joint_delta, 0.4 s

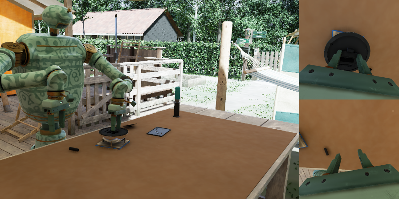R joints 67 51 -62 103 114 -121 70, 481 -280 167, 0 0 -100, 29 -96 0, 52. L joints 61 20 -66 90 92 -109 112, 490 59 87, 4 -13 -99, 29 -95 14, 47. Torso joints 324. Base. Camera 1446 -935 522, -59 78 -20, 80 60 3

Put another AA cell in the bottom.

L510488484483509479516482 B500500500
